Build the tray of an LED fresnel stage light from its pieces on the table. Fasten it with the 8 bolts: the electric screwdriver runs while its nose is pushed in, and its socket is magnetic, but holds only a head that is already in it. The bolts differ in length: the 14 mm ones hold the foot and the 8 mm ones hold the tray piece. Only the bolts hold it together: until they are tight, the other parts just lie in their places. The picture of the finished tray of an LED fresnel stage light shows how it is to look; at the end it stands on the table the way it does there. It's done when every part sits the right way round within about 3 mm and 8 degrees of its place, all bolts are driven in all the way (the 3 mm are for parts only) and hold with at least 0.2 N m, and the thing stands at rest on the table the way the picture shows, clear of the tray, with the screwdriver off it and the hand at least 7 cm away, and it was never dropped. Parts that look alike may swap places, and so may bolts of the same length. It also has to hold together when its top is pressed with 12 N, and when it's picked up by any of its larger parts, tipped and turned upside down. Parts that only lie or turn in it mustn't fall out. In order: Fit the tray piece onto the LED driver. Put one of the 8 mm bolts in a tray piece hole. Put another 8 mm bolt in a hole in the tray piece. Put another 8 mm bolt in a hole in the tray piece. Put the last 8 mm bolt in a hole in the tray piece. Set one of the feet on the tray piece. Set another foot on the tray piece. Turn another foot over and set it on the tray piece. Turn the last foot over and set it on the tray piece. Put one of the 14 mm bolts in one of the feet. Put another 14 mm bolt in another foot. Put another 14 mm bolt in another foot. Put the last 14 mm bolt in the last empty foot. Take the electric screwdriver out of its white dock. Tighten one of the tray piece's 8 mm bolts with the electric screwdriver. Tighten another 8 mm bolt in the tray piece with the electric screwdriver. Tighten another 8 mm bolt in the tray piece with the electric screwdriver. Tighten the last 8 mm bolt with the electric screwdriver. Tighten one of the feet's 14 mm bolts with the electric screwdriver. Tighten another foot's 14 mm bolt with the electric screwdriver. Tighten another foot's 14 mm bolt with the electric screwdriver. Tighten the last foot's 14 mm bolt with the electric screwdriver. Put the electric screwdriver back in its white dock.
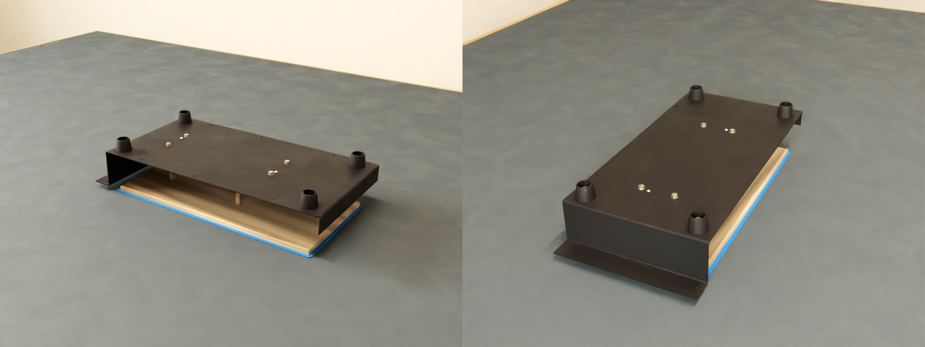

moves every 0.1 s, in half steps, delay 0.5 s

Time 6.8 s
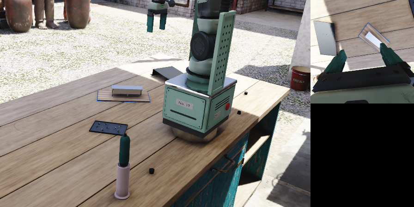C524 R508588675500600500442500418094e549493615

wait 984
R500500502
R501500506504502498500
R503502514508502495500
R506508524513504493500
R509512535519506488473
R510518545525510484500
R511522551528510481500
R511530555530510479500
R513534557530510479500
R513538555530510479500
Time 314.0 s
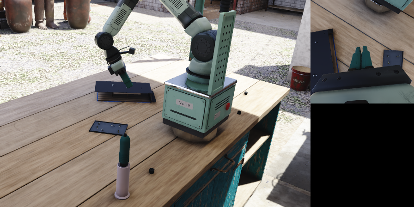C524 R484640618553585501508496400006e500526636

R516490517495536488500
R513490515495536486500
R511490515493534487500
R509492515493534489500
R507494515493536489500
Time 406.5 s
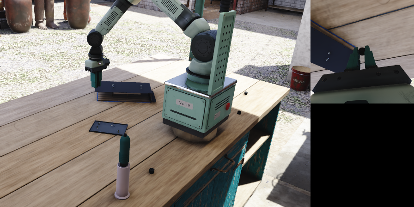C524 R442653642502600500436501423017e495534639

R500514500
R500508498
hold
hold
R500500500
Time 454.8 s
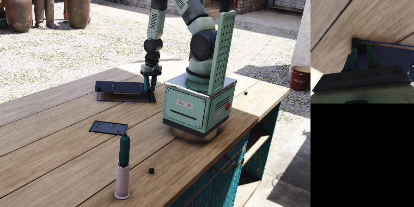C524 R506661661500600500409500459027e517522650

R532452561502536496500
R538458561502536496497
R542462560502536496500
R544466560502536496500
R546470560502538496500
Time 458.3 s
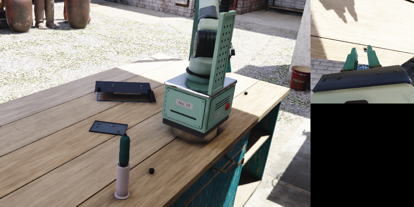C524 R619649720526596487526507596029e568539678

R524542494502510496500
R514534497502506498500
R506522499
R502512500
hold
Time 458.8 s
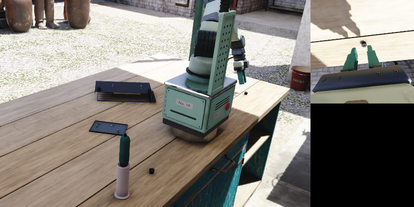C524 R640663715527594481553502585029e579555683

R498502500
hold
hold
hold
hold
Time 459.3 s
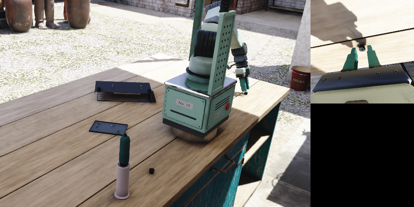C524 R644671714528594480558500581029e582563684

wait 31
R500502500
R500506500
R500512500
R500516500
R500516500
R500514500
R500508502
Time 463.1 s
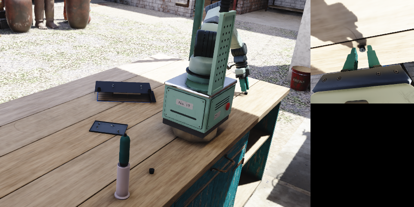C524 R643672714528594480558500582029e581563684

hold
R500500500
R500500498500500500471
R500500500
hold
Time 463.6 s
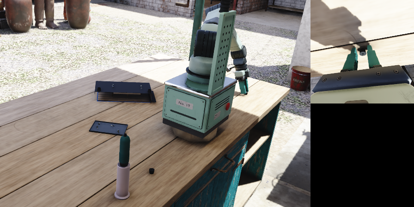C524 R643675714528594480558500582029e582566685

hold
hold
hold
hold
hold
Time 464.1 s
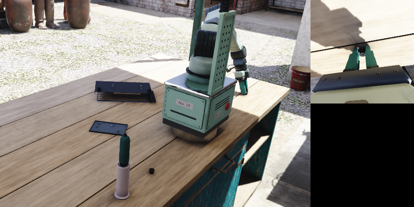C524 R643676714528594480558500582018e582566685

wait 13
R500498500500500502500
R500496500503500506500
R500494500509500513500
R500492498514500521500
R500492500519500526500
R500492500521500530500
R500494500523500530500
R500494500523500532500
R502496500523500532500e591490443
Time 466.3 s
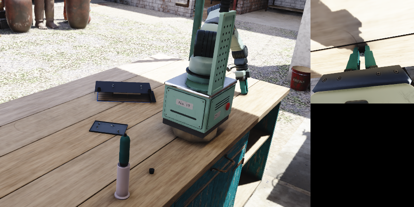C524 R643675714524596483558500582018e585564684

R502496500523500532500
R502496500523500532500
R500498500523500532500
R502498500523502532500
R502496500523500532500
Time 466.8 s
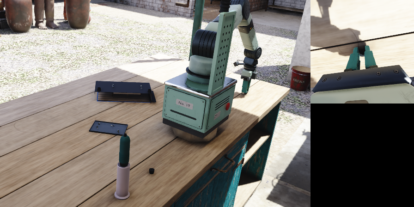C524 R643673714497600502558500582018e605556673

R502498498521500532500
R502500498521500530500
R502502498523500530500
R502502498523500532500
R500502500523500532500
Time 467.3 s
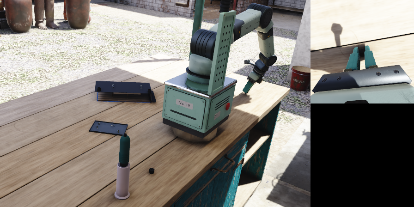C524 R644672714468592523558500581018e626559658

R500502500523500530500
R500504498519500528500
R500506498516500523500
R500506500511502515500
R500504500505500508515
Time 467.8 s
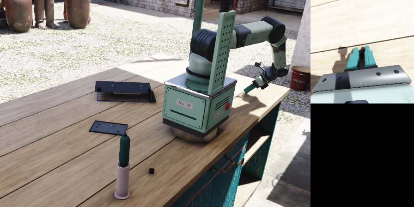C524 R644672714444572540558500582018e638573647

R502502500500500504508
hold
R500500500500500500500
hold
hold
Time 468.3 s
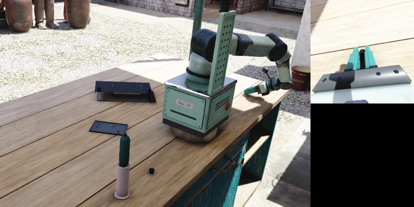C524 R644673714430551550558499581018e642590641

hold
R500500500498500496500
R498500500493500491500
R498500502488500481500
R498500502482500476500
R498498502479500472500
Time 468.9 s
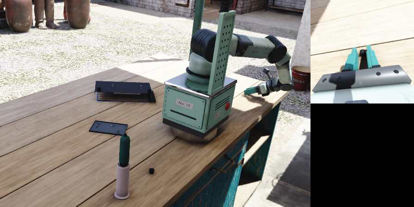C524 R644673714429549550558500581026e641592641

R498500502479500468500
R498502502477500468500
R498502502477500468500
R498502500477500468500
R498502500477500468500
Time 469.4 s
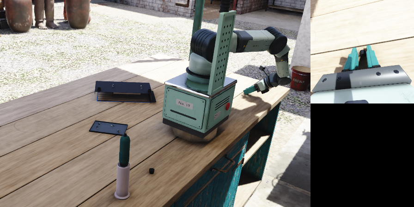C524 R644673714437564544558500581026e640582643

R498502500477500468500
R498504500477500470500
R498504502477500470500
R498504502477500468500
R500506500477500468500
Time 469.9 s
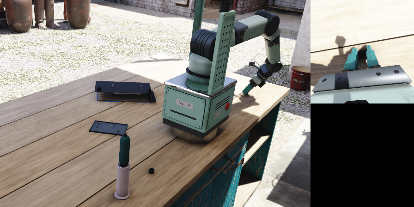C524 R643674714460587529558500581026e631565654

R500504502477500468500
R498504502477500470500
R498506500479500472500
R500506498484500477500
R500504500491500485500
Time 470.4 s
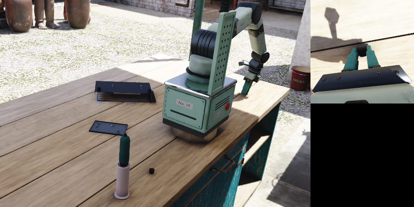C524 R643675715488599509558500581026e614557668

R500502502495498492500
hold
hold
hold
hold
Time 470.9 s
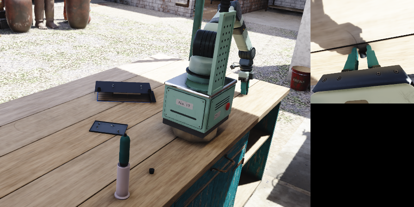C524 R643676715512599492558500581026e595560679

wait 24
R500500500500500500474
hold
hold
hold
hold
hold
hold
hold
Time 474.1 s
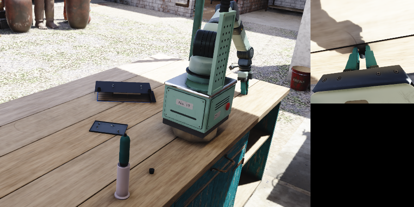C524 R643676715514599490558500582021e592561681

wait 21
R500496500
R500490498
R498484498
R494476499498500502500
R482468498496498504500e499472492
R463462495493494511500
R443462491492492517500
R427466489490490523500
R412468486489488527500
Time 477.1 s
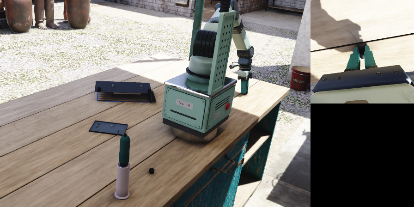C524 R643674715514599490558500582017e592559680

R406472485487486529500
R400474485487484531500
R402478483487484533500
R400480483489484535500
R404484483491486535500
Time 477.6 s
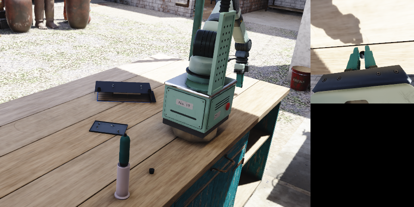C524 R633666713505599486553509584017e590550678

R404484485493486535500
R404486487493486535500
R404486485493486535500
R408486483495488535500
R410486483497490536500
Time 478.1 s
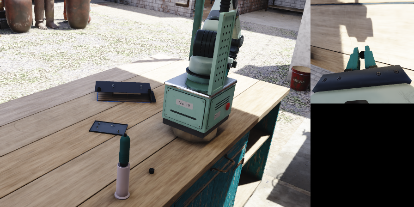C524 R605658709478594473533533588017e588544676

R410488483497488536500
R412488484499490536500e512516503
R408488485501490536500
R410488485501492536500
R410490486501492536500
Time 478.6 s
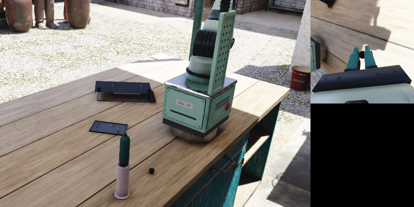C524 R581655705456582464510545589017e588544676

R414490488504492538500
R416492486504494538500
R416494484506496538500
R416494484505498536500e513542509
R418496484507498535500
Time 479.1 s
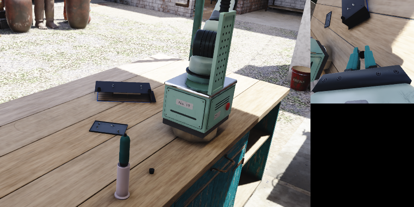C524 R554651699434561457484544588017e590548677

R420500484507498535500
R420504484508500537500
R420506488510502537500
R429508489509504533500
R437514490509504527500
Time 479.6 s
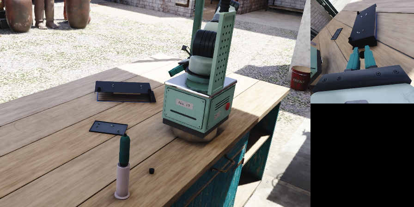C524 R530649695419537455465532588017e592558680

R451520493506502522500
R469524493504502516500
R484526496503502510500
R494524499
R498520500
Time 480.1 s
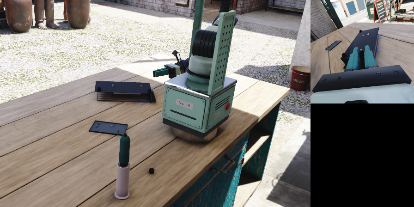C524 R511649692411514456458513590017e592574683

R502514502
R502508500
R500504500
hold
hold
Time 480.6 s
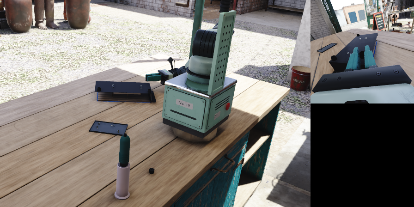C524 R501656690409502459459503591017e590587684

hold
hold
hold
hold
hold
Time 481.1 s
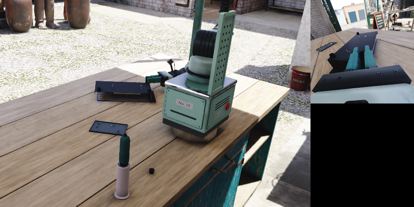C524 R502658690409502459459503591017e589589684

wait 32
R500502500
R502506500
R502508500
R500506500
R500502500500500500515
R500500500500500500510
hold
hold
hold
hold
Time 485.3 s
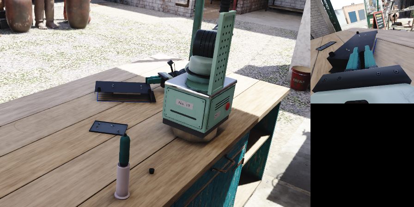C524 R502659690409502459459503591017e589590684

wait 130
R500498500
R500494500
R500488500
R500480498
R496474496500498500500
R489470489502496498500
R478470478503492494500e494462503
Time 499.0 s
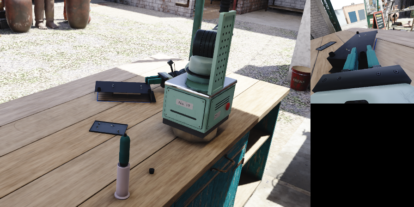C524 R502659690409502459459503591027e589590684

R464472461505488489500
R462480457505488489500e482466504
R477490474e516504494
Re547538485
R502500500500498500500e556554479
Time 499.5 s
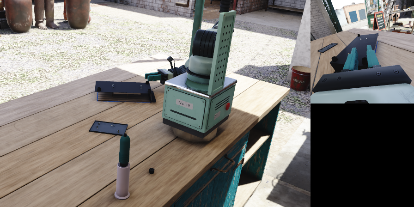C524 R501653689410503458458503591027e589584684

Re554558477
Re546558476
Re542560474
Re536562472
R493498495500498498505e526556475
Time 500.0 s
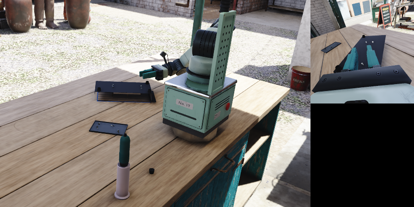C524 R494649681413510451451503587027e592582684

R469494469505490491500
R440490437511482485500e457468528
R430486420512476483497
R430482418514474483500
R434484416516472480500
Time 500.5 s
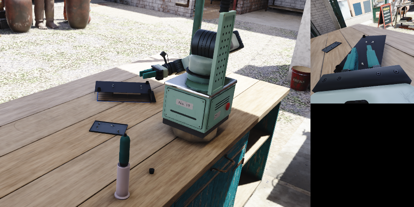C524 R494649682414510451451503587027e604598677

R440488415516472480500e405432531
R443488413516472482500
R445490411519472484500
R452492414521472484500
R456494414521472486500
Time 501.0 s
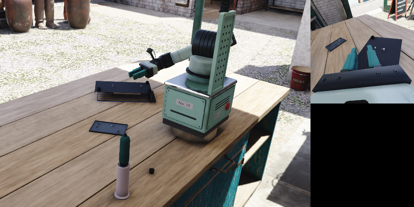C524 R482646668423523440439502579029e592591683

R462498413521472488500e388438485
R467500409523472488500
R473502412523472488500
R475506412523472490500e389444454
R480506414523472492500
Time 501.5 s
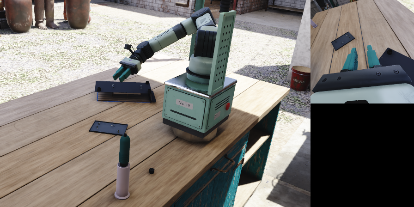C524 R465643642450547428419503558029e563571688

R484504413525472492500
R490502415525472494500
R496504418524472496500e418452421
R502504417526472498500
R508506419526472498500
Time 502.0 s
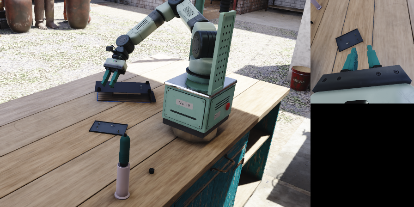C524 R456643618475567430407502536029e532555680

R514508416526470500500
R518508418526472502500
R522510416526472503500e451462386
R526512419524472504500
R530510417524472504500
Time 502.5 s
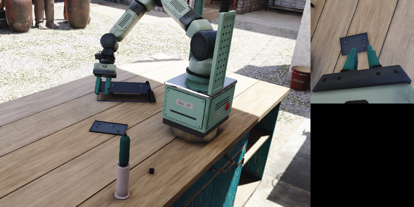C524 R454645597494581442401502513029e507540658

R534510416525472506500
R540512416525472508500
R546514413525470510500
R552516415523472510500
R556518414521472510500e524492357
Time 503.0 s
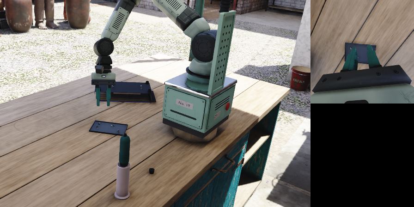C524 R459647574506593464401501486029e493529628

R560518414521472512500
R564520417521472514500
R563520424519474514500e562506368
R565522423519474514500
R571524427518474516500
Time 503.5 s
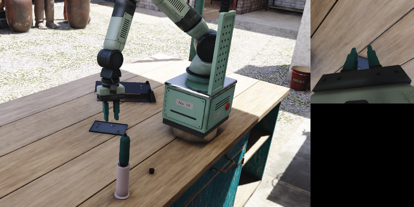C524 R471651549506599490409501458029e492523589

R572524429516474517500e584524391
R572526431513476515500
R570528435513478515500
R561532446511480513500
R548534457507484509500
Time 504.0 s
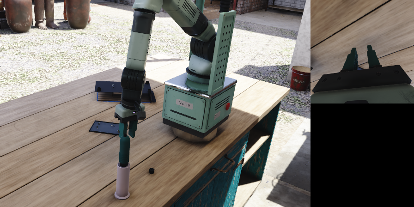C524 R488657527493599509423501437029e506524552

R533532471505490508500
R517528484e510528479
R509522493500498502500
R504514500
R502508500
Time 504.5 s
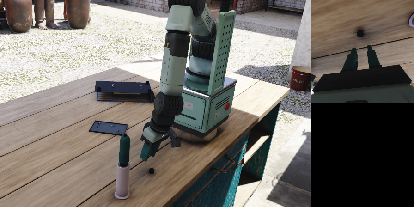C524 R507664510476595519438500421029e528532527

R498502500
hold
hold
hold
hold
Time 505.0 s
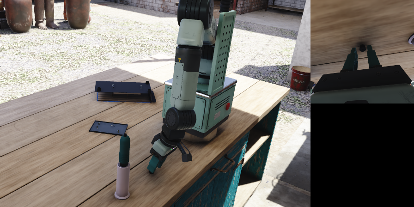C524 R512671506472594520442500418029e534539520

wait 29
R500502500
R502504500
R500508500
R498514500e488512497
R498516500
R498514500
R500510498
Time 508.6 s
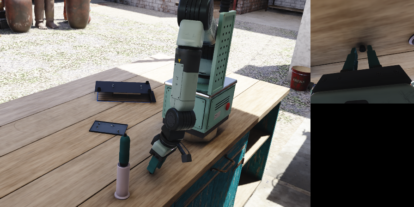C524 R512672506472594520442500418029e533539520

hold
R502502500
R500500500500500500471
R500500500
R500500500
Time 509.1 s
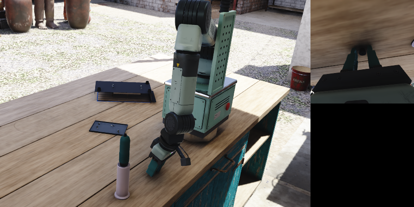C524 R512675506472594520442500418029e532542519

hold
hold
hold
hold
hold
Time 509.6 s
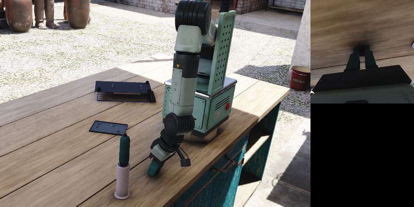C524 R512676506472594520442500418018e532543519

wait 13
R500498500500500498500
R500496500497500494500
R502494500491500487500e485484513
R502494500486500479500
R500492500481500474500
R500494500479500470500
R498494500477500468500
R500496500477500470500
R498496500477500468500
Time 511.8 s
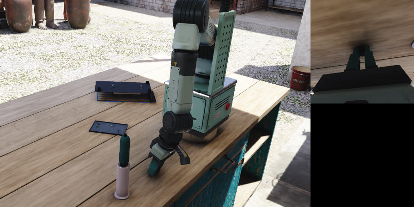C524 R512675506476596517442500418018e530541521

R500496500479500468500
R498498502477500468500
R500498500477500468500
R498498500477500468500
R498498500477500468500
